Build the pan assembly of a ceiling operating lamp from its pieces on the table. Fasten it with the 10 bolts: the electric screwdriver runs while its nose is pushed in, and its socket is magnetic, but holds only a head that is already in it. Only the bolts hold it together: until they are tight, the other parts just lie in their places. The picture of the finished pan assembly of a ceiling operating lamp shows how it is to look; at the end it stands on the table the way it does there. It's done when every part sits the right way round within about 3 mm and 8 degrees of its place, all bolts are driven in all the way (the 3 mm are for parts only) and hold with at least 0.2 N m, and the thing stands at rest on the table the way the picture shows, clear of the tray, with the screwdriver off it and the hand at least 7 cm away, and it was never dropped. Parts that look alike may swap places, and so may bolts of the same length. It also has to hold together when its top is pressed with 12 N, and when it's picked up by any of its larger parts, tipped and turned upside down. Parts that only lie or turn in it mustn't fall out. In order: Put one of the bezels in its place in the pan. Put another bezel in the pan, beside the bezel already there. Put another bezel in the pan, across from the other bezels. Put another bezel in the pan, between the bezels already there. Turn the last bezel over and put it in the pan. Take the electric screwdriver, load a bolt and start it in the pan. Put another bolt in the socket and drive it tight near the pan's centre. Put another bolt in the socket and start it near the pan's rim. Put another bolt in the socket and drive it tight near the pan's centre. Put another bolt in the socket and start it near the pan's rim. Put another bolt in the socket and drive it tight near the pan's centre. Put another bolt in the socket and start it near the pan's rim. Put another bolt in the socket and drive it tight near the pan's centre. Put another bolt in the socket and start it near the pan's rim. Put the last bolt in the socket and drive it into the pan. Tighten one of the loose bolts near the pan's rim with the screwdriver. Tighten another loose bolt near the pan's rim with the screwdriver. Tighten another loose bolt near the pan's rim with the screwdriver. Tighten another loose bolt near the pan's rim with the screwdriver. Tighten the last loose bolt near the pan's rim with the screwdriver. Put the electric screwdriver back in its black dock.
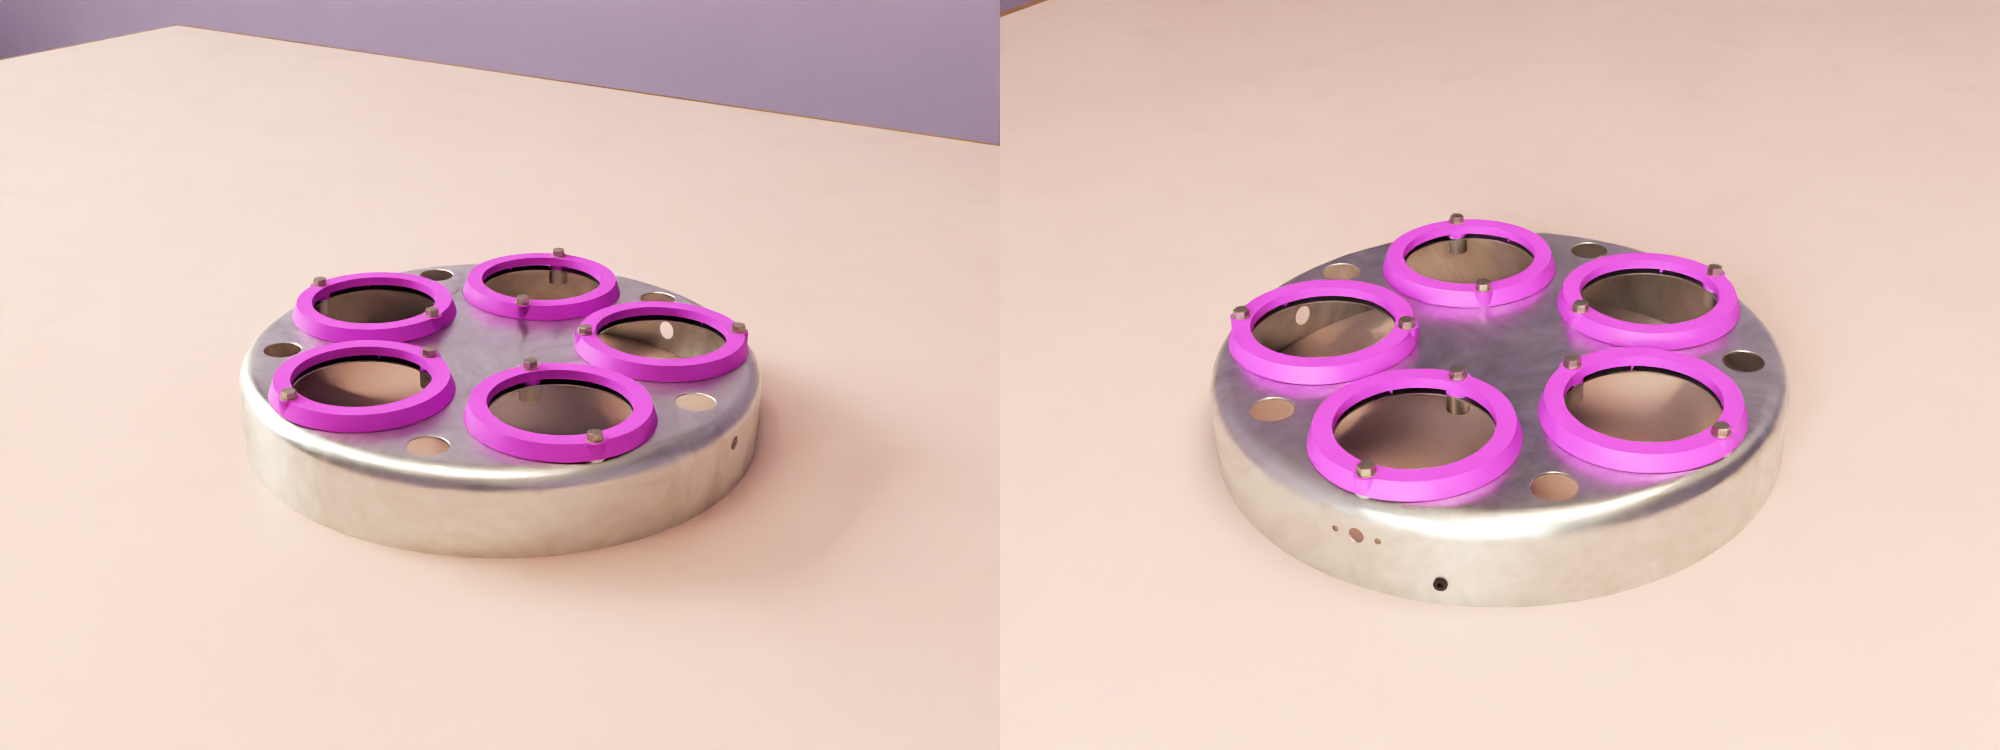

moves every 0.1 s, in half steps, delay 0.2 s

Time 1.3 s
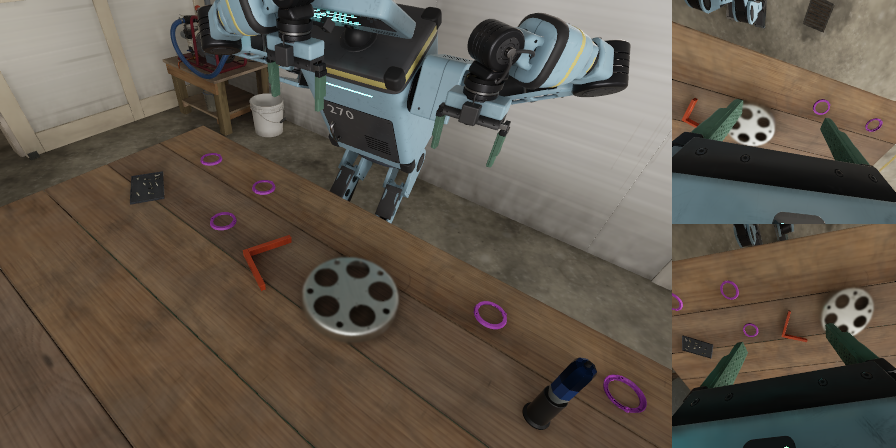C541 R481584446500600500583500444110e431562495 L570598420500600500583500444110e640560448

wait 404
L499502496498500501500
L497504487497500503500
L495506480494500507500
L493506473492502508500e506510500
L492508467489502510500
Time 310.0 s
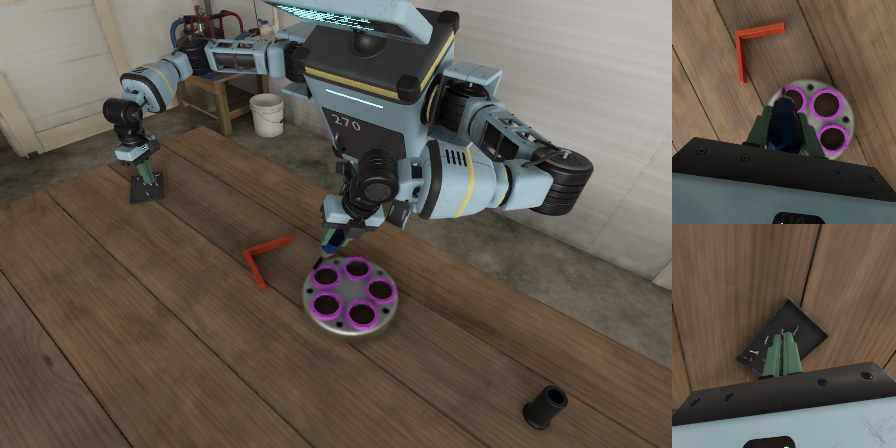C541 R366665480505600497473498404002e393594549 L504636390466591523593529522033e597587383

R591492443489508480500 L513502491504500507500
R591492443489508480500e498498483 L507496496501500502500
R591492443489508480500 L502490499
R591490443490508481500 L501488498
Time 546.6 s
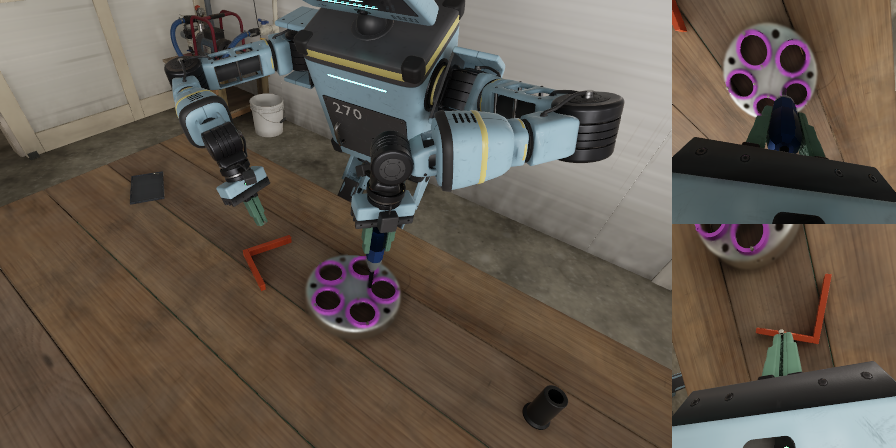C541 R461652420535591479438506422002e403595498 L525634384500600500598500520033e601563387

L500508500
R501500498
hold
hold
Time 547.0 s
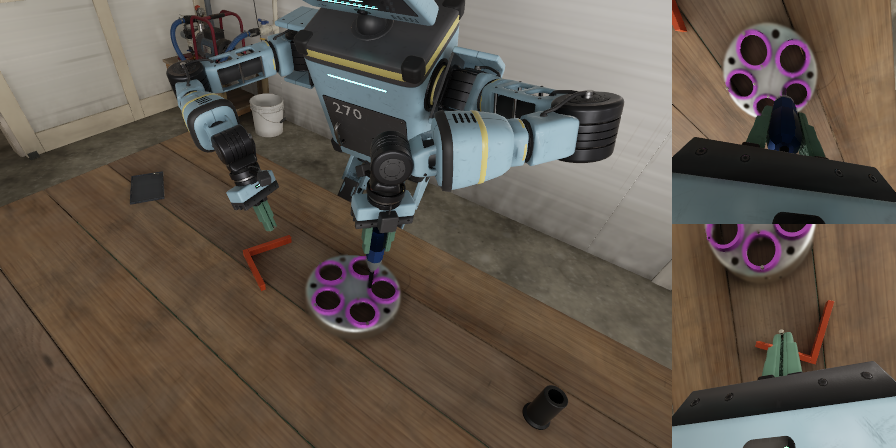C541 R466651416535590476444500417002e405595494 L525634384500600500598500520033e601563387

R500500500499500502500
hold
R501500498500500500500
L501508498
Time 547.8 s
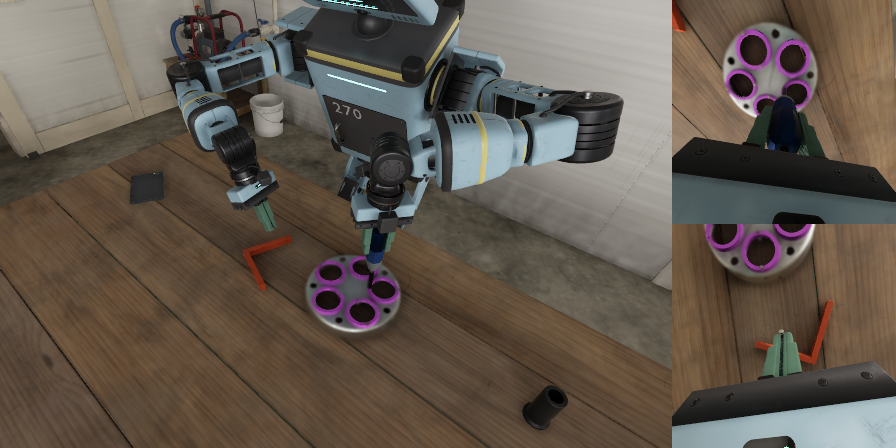C541 R466651416535591476444499417002e405595494 L525634384500600500598500520033e601564387

hold
hold
hold
hold
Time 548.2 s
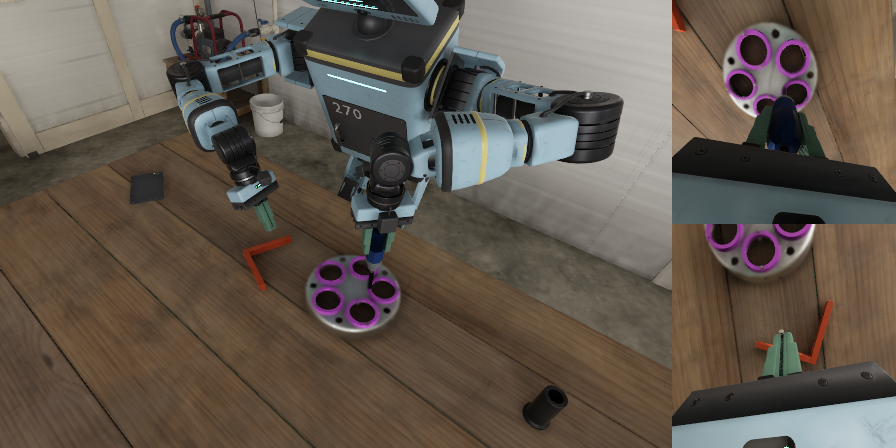C541 R466651416535591476444499417002e405595494 L525634384500600500598500520033e601564387

hold
L500508500
hold
hold
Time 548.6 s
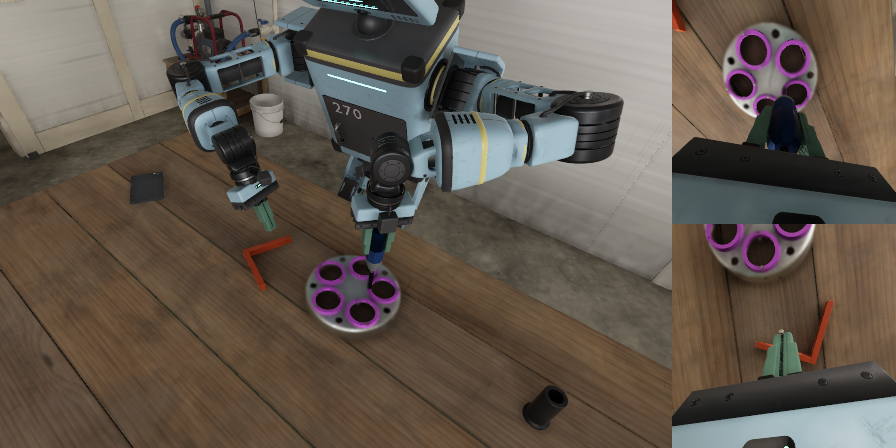C541 R466651416535591476444499417002e405595494 L525634384500600500598500520033e601564387

L501506498
L501504498
L501498498
L501496498
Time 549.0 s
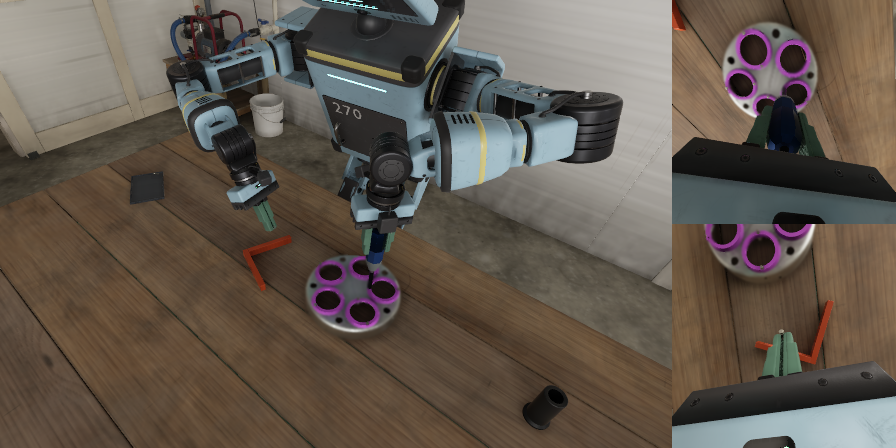C541 R466651416535591476444499417002e405595494 L525635384500600500598500520033e601564387

hold
hold
hold
L500500500
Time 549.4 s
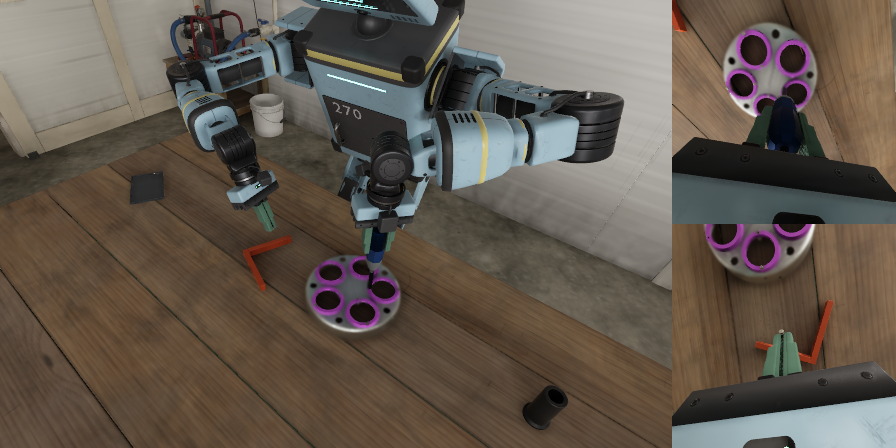C541 R466651416535591476444500417002e405595494 L525634384500600500598500520033e601563387

hold
hold
hold
hold
hold
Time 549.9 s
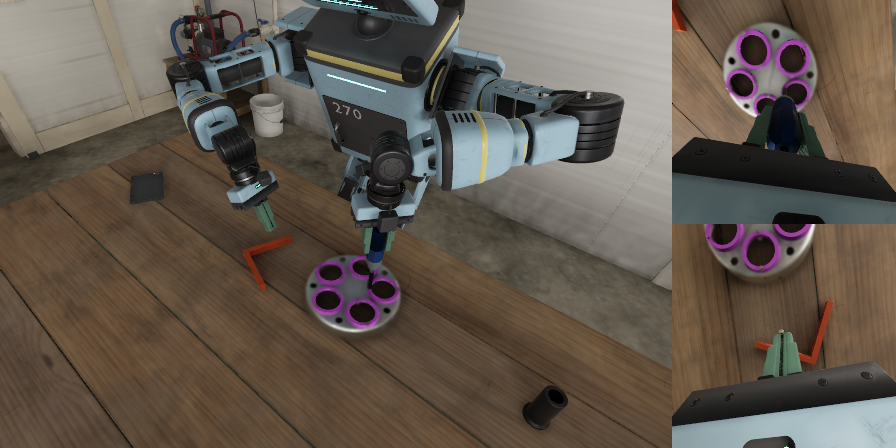C541 R466651416535591476444499417002e405595494 L525634384500600500598500520033e601563387

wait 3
L505500495503500505500
L515500489507500512500
L525502484513500520500
L532504479518500525500
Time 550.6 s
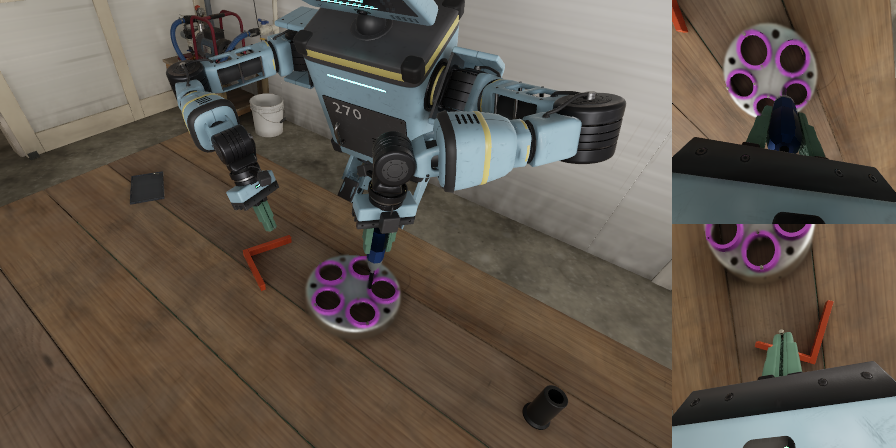C541 R466651416535591476444500417002e405595494 L526634384497600502598502520033e602564387

L535508476520500528500
L535510476518500527500
L533512476516500527500
L530512479515500522500
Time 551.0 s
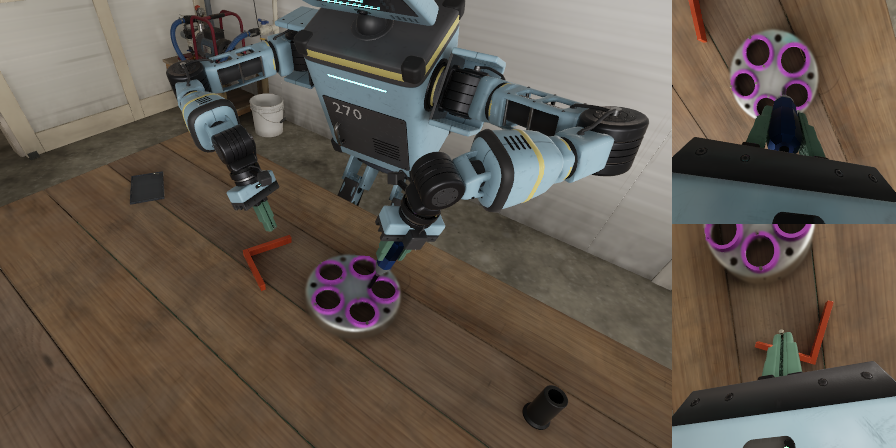C541 R466651416535591476444499417002e405595494 L533635379476596516596520521033e617571391

L523510483512500518500
L516508488507500512500
L510502492504498509500
L507494496
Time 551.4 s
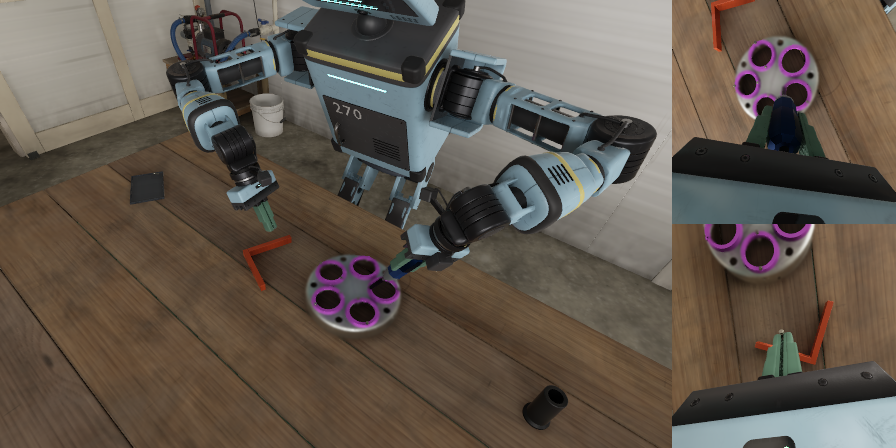C541 R466651416535591476444500417002e405595494 L539638375461588527591533524033e627578396

L502484499500502500500
L496476501500504500500
L483470508498506501500
L469464517495508505500e486482492
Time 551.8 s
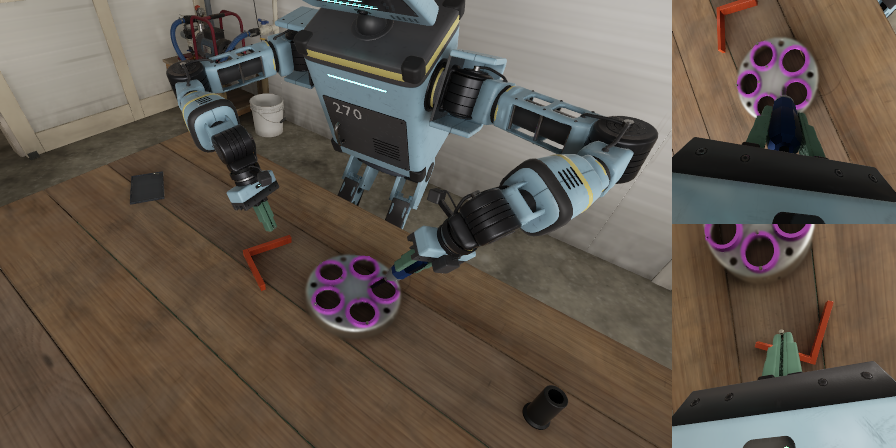C541 R466651416535591476444500417002e405595494 L540637374458587528590536524033e629579397

L450462526493512504500
L430464538492518506500
R499504502 L418466545492520506500
L411462549490520508500e439472472
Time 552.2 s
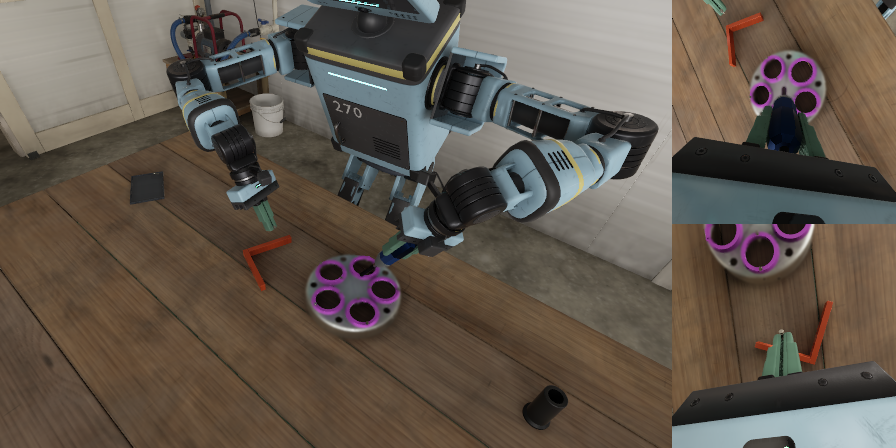C541 R466651416535591476444500417002e406594494 L531629379459587527591539515033e625575395

Re498504499 L408464550490520508500
L409466549490520508500e426470476
L411468549490520508500
L407462546489520510500
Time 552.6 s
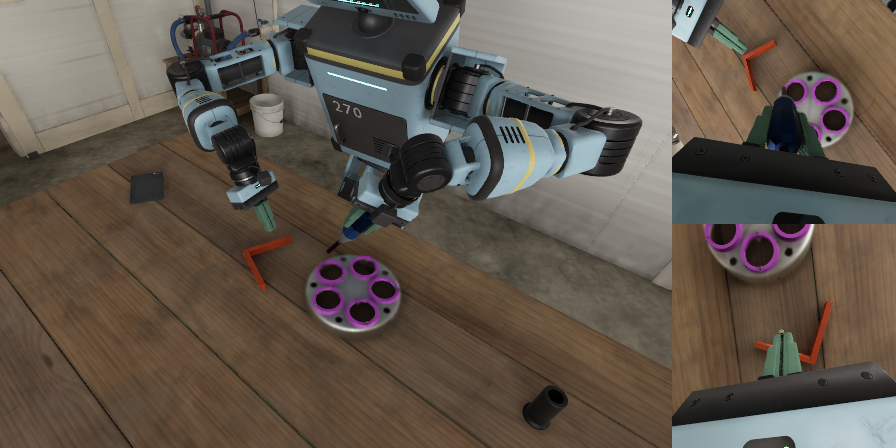C541 R466652416535591476444500417002e406595494 L512622389459587528590543498033e612570389

L414474546492520506500
L425482540492516506500e425478493
L439488534493512504500
L457492524495508505500
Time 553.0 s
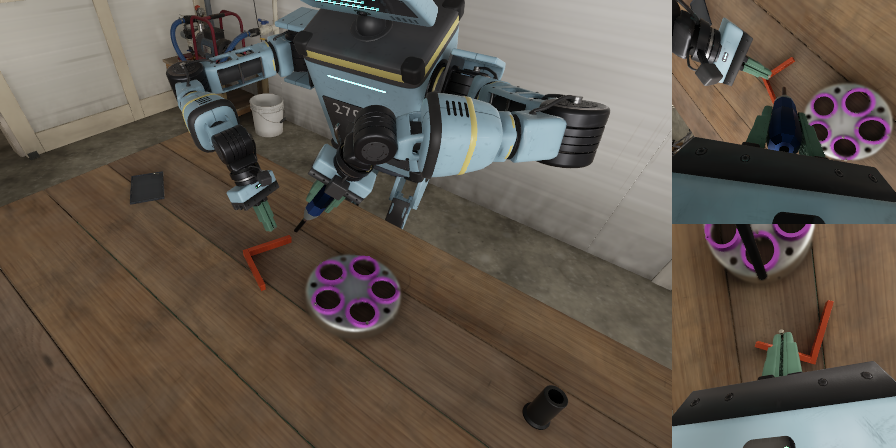C541 R466652416535591476444500417002e405595494 L493616399459587527586547482033e595565385

L473498516497506503500
L488504507
L495504503
hold
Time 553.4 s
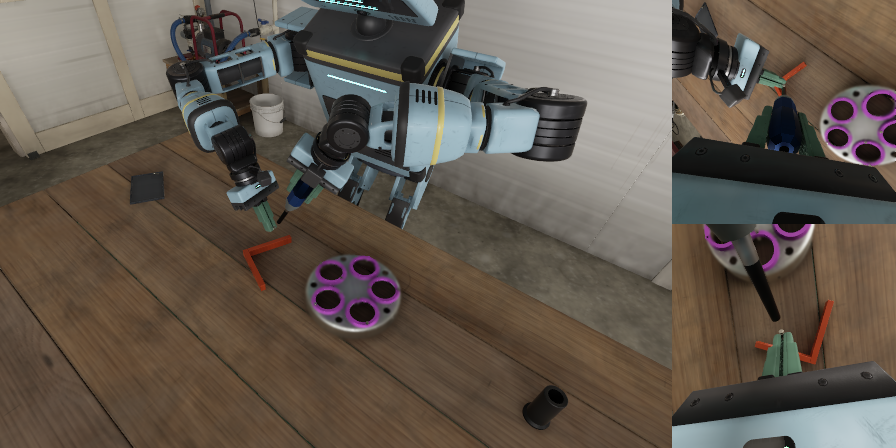C541 R466652416535591476444500417002e405595494 L484615404458587527584548475033e584563385

hold
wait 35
R500498500
R505490497
R510480494
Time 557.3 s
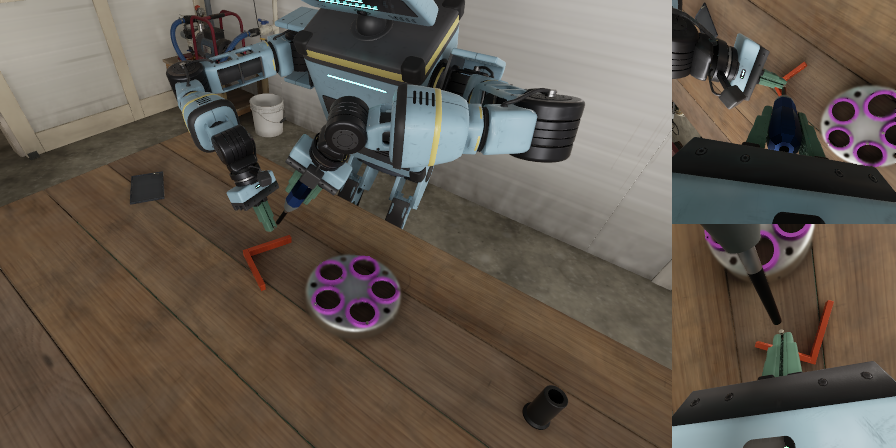C541 R466652416535591476444500417002e405595494 L484616404458587527584548475033e584563385

R510478494
R507484496
R503486497
R503490497
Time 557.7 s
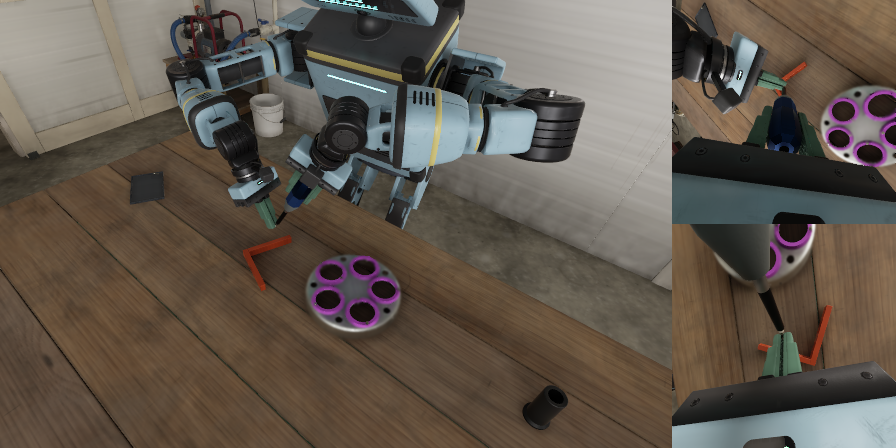C541 R468648415535591476444500417002e406594493 L484616404458587527584548475033e584563385

R502494499
R502496499
hold
hold
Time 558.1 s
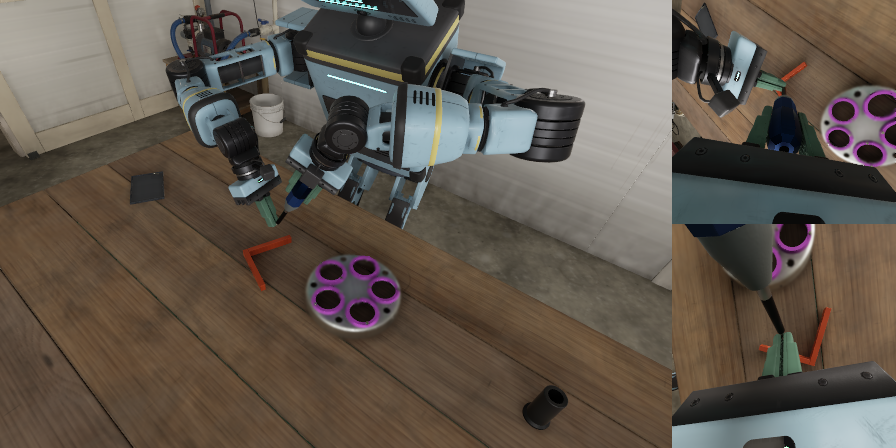C541 R468646415535591476444500417002e406593492 L484615404458587527584548475033e584563385

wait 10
R502500499
hold
hold
hold
R500498500
hold
hold
hold
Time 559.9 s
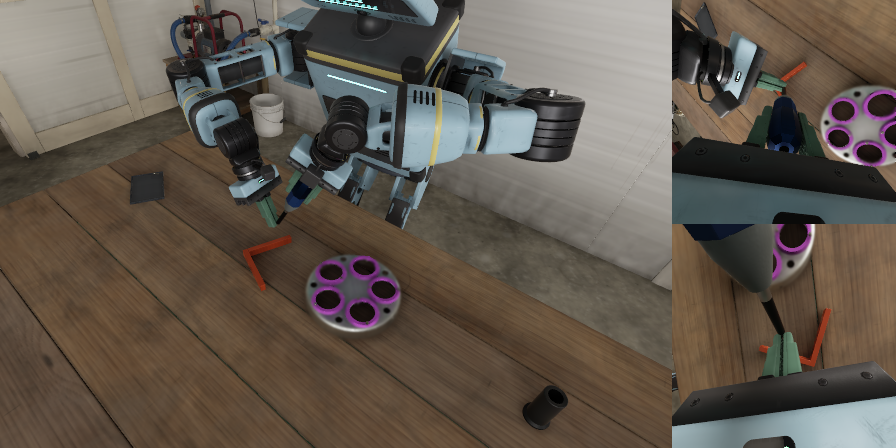C541 R468646414535591476444500417002e406593492 L484615404458587526584548475033e584563385

R500498500
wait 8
L500500500507488496500
R500496500 L499500502517468490500
L499500502522456487500
L499500502522454485500e497482505
L500498500518466488500
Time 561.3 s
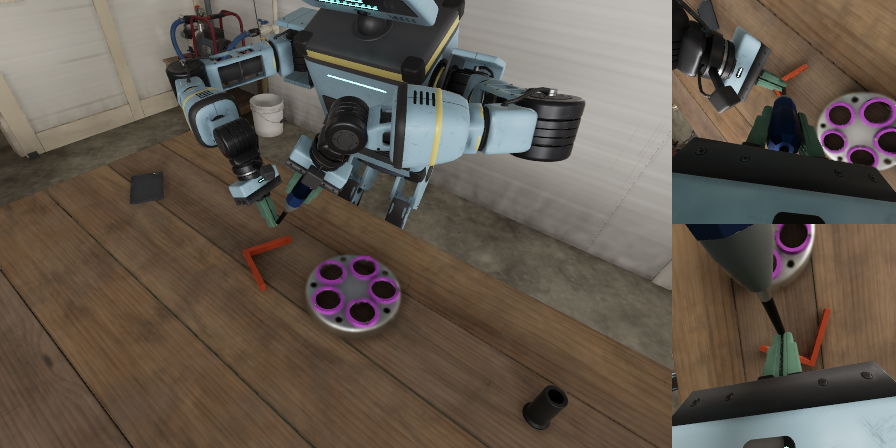C541 R468646414535591476444500417002e406593492 L484615404458587527588546487033e584562385

L500498500507484496500
L500498500502496499500
hold
R502500501
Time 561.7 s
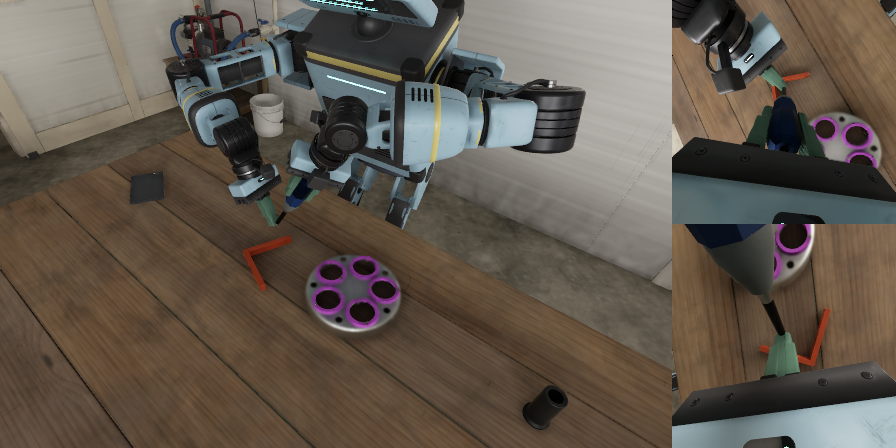C541 R468646414535591476444499417000e406593492 L484615404458587527591539515033e583560386

hold
hold
hold
hold
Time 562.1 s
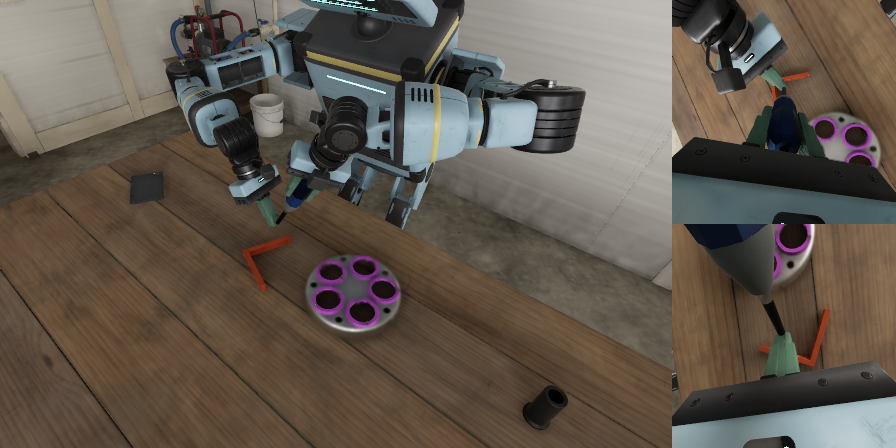C541 R468646414535591476444500417000e406593491 L484616404458587527591539515033e583560386

hold
hold
hold
hold
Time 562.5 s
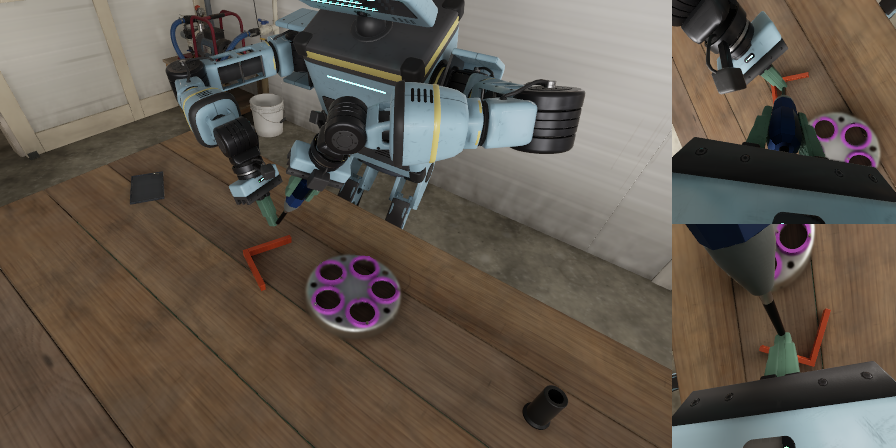C541 R468646414535591476444499417000e406593491 L484616404458587527591539515033e583560386

hold
hold
hold
hold
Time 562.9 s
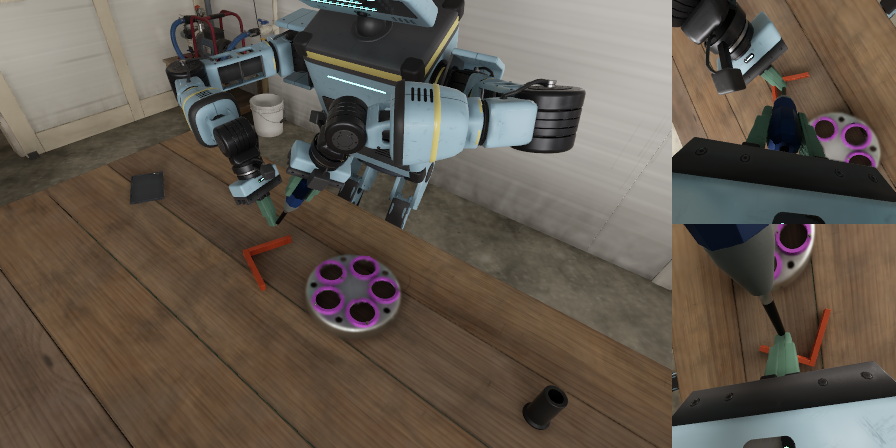C541 R468646414535591476444500417000e406593491 L484616404458587527591539515033e583560386

hold
hold
L500498500499500502500
hold
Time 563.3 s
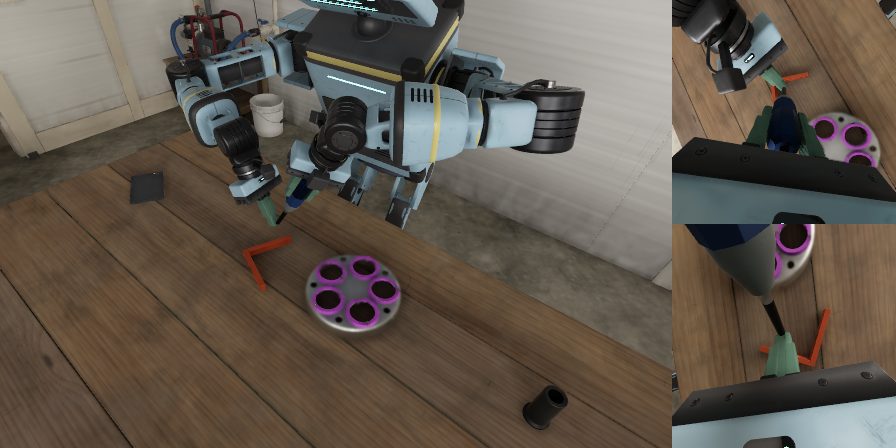C541 R468646414535591476444499417000e406593491 L484616404459587527591539515033e583560386

hold
hold
hold
hold
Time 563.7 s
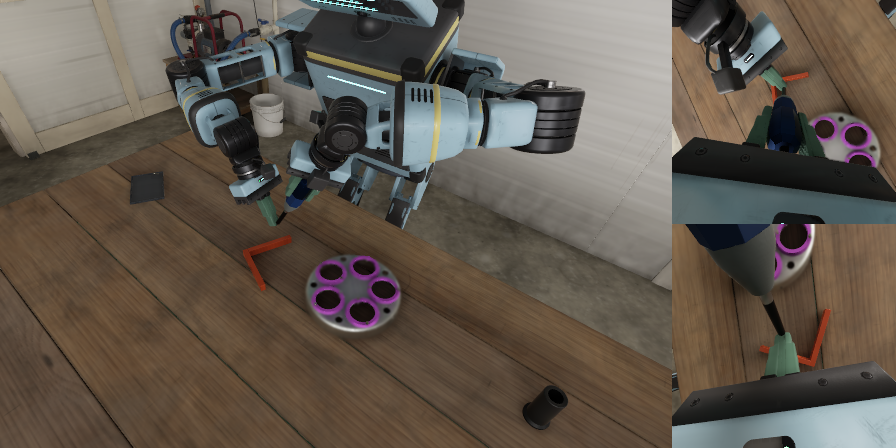C541 R468646414535591476444499417000e406593492 L484616404458587527591539515033e583560386

R500502500500500500514 L500498500
R500502500500500500510
hold
hold
